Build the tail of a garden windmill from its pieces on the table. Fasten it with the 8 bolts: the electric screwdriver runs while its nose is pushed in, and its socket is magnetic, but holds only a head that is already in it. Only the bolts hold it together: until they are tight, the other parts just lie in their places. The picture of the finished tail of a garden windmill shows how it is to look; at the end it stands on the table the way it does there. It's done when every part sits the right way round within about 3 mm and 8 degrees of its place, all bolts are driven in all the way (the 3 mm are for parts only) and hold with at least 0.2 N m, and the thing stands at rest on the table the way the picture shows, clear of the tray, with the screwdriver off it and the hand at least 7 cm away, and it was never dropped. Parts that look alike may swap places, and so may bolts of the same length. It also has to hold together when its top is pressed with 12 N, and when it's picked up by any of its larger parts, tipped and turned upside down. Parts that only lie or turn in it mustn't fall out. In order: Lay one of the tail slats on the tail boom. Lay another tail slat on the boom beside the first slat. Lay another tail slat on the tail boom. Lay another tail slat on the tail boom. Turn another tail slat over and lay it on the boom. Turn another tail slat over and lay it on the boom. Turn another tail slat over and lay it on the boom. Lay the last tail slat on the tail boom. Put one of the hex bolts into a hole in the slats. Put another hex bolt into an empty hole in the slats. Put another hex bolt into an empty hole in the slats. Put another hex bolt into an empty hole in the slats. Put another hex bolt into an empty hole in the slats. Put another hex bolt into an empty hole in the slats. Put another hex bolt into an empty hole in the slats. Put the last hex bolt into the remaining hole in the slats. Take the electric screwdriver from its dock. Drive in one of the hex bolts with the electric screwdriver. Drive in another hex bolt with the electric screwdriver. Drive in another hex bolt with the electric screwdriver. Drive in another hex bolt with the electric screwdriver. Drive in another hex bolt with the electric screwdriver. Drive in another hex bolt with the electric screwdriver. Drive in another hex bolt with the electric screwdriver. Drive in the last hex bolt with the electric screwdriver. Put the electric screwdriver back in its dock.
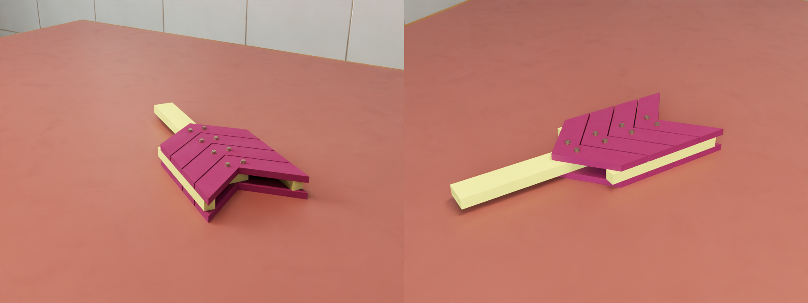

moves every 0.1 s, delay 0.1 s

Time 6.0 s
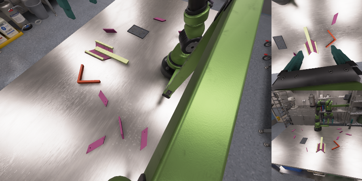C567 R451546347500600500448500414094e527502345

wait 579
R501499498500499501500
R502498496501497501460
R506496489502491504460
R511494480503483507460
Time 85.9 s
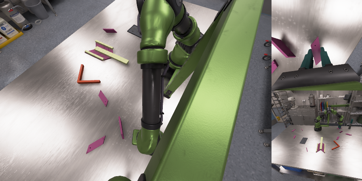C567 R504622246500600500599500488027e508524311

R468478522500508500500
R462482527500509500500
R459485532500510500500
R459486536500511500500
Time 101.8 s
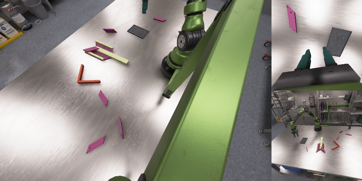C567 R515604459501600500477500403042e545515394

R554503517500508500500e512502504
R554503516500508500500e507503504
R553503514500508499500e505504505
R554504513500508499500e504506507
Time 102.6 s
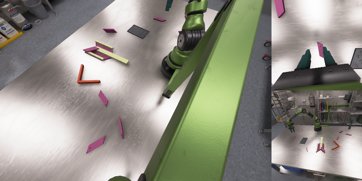C567 R561608471500600499456500410042e553519400

R557509506501508499500e505518516
R556510504500508499500e507520516
R554511502500508500500e509523517
R552511500500507500500e511525517
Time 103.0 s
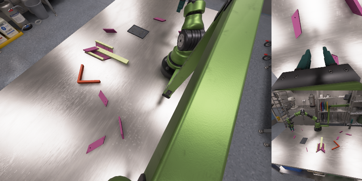C567 R585612474500600500445500417042e556527407

R547513499500507499500e511525515
R541516499501506499500e512525513
R530517499501504500500e509522511
R518517498500503500500e504519509
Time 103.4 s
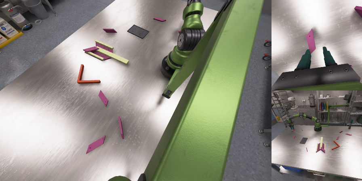C567 R605617474500600500437500423042e561538413

R509513499
R503508500e497508504
hold
hold
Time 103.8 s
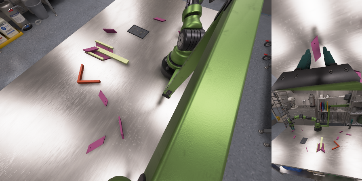C567 R611623473500600500434500424042e562544416

R500500500
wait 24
R500501500
R500503500
R501505501
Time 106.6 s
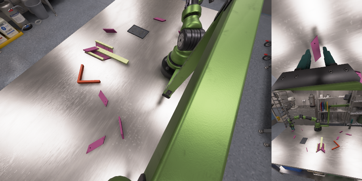C567 R610623473500600500435500424042e561544416

R502508501
R501508501
R501506501
R500504500501500500492
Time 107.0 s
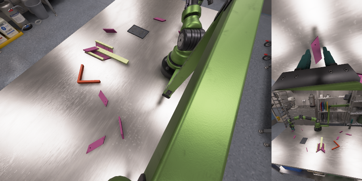C567 R611626474500600500434500424042e562546417

R500502500
hold
hold
R500500500499500500492
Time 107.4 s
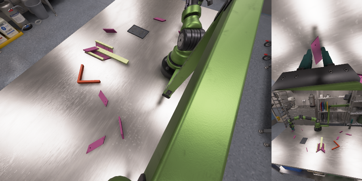C567 R611627474500600500434500424034e562546417

hold
R501500500500500500492
hold
R500500499
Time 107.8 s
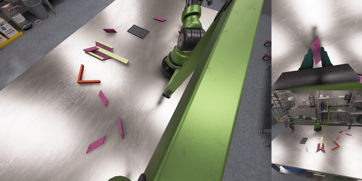C567 R611627474500600500434500424027e562547417

hold
hold
hold
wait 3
Re518485492
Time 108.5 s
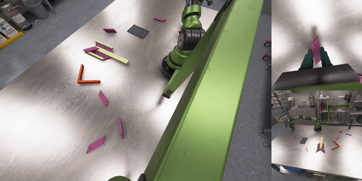C567 R611627473500600500434500424027e562546417

hold
hold
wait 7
R500499500
R500497500
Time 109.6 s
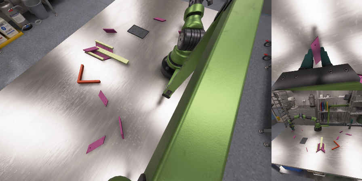C567 R611627474500600500435500424027e567543415

R498491501500499500500e495498500
R494484501
R485480501500498500500
R474479501501496499500
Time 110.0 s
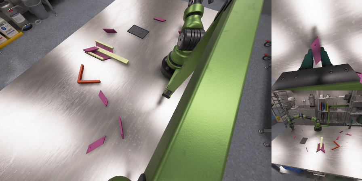C567 R610623474500600500435500424027e565541415

R463481501501494499500
R455483500501494499500
R451486499500493500500
R449488497500493500500
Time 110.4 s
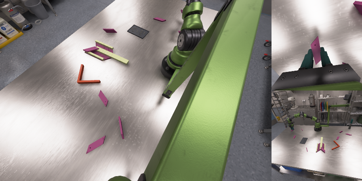C567 R595615474502600502441502419027e555533410

R449489496501493499500
R449490495501493499500
R450491494501493500500e473488484
R453492492501493500500
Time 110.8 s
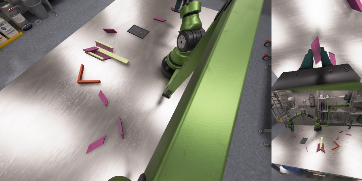C567 R574610472503600503450504413027e543525404

R454493491501493500500
R451494489500493500500
R449495487500493499500
R449496486501493499500
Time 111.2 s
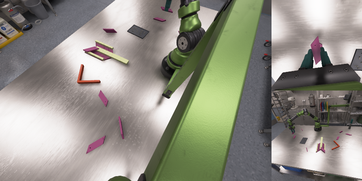C567 R553607468502600505459506409027e533520396

R450496485501493500500
R451496483501493500500
R451496482501493500500
R452497480501493500500e483495478
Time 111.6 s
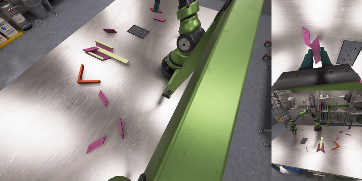C567 R532605462503600507469508405027e526516387

R452497479501493500500
R452497478501493500500
R453498477501493500500
R454499475501493500500
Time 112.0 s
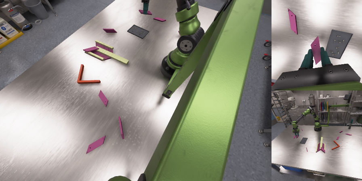C567 R511604453502600509479510403027e519514377

R455499474501493500500
R456499473501493500500
R457500472501493500500
R457500471501492500500e488501480
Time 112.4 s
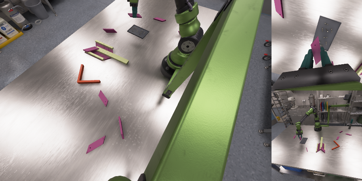C567 R492604442502599511490511401027e515513369

R457500469501492500500
R456501467501493500500
R456502464501493501500
R457503462501492501500
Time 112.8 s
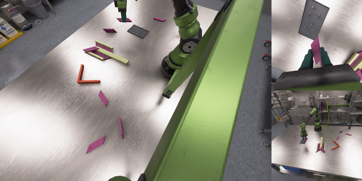C567 R473604428500599513501513401027e510513361

R459503462502492500500
R462504463502492500500
R464505463501492500500
R464505462501492501500e488509481
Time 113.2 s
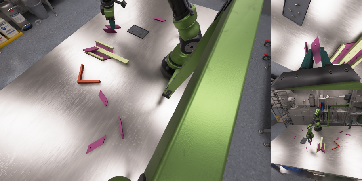C567 R456605412499599516512516402027e506515353

R464506460501492501500
R465507458501492501500
R468509457501492500500
R470510457501493500500
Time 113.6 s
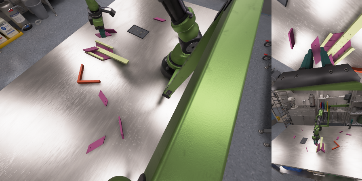C567 R440608395496598517523517404027e501519345

R473512461501493501500
R480515469501494501500
R487515480
R493515490500498500500
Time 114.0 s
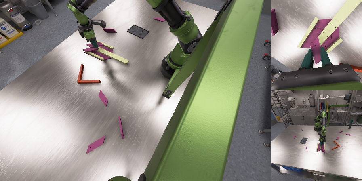C567 R429613379494598518533519408027e497524339

R497512496
R500508499
R500504500
hold
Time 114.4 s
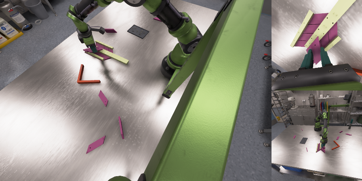C567 R428618376493598518535519408027e495526338

hold
hold
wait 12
R501503500
R501506499501500500500
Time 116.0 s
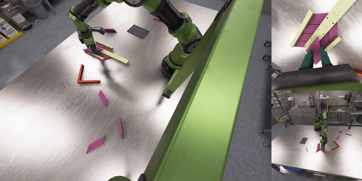C567 R428618376493598518534519408027e495527338

R501507499
R500505500
R500503500
R500501500500500500515
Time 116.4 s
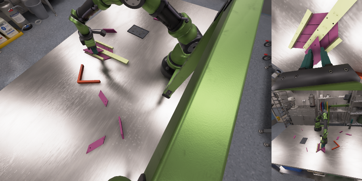C567 R428621376493598519534520408027e494527337

R500501500500500500504
hold
hold
R500500500500500500492
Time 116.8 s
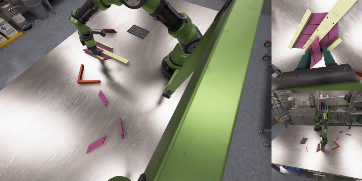C567 R428621376493598519534520408042e494528338

R500500500500500500494
hold
hold
hold
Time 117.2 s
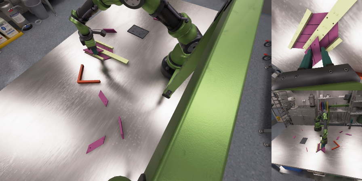C567 R428621376493598519534520408034e494528338

hold
hold
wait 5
Re503495514
hold
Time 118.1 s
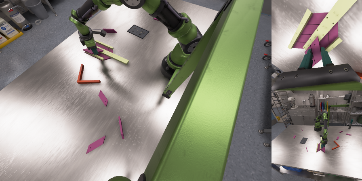C567 R428621376494598519534520408031e494528338

hold
hold
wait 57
R500499500
R500497500
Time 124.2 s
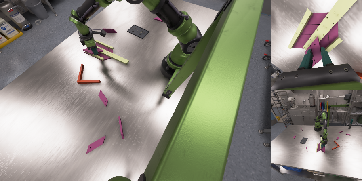C567 R428621376493598519534520408031e495526341

R500492501
R500486503500501500500
R502483511499502500497
R504482521498504499507
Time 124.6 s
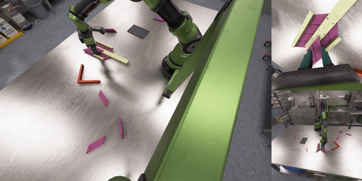C567 R428617377493598519534520408031e496525341

R507485532496506499500
R509489542496508499500
R510493547496509499500
R512497546496509499500
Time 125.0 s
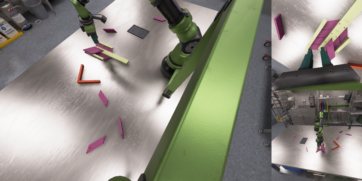C567 R431611392497599514525515404028e497524349

R514499546495509499500
R515500547495509499500
R517501548496510499500
R518503548496510500500
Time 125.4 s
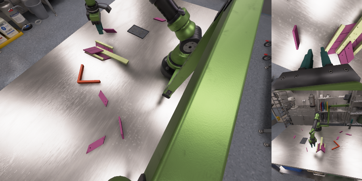C567 R437611412500600507511507401028e496528362

R518506544496509500500
R515510538496507500500
R511513528497505500500
R507514517498503500500
